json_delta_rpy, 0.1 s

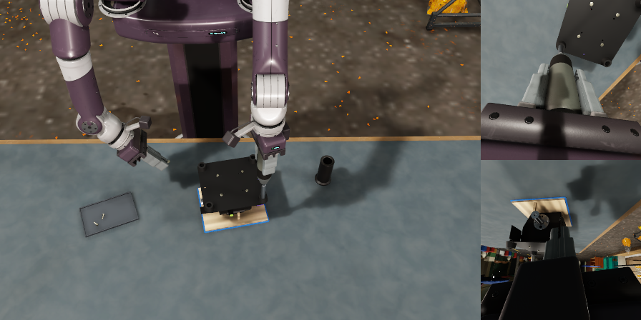R 434 -86 127, 7 65 -76, -97 -12 -19, 2. L 539 180 269, 2 0 -100, -95 -30 -2, 35. Base. Camera 1145 117 1101, -59 1 -81, 2 100 -1

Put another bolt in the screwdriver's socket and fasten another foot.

{"right": {"grip": 0.00}, "left": {"grip": 0.28}}
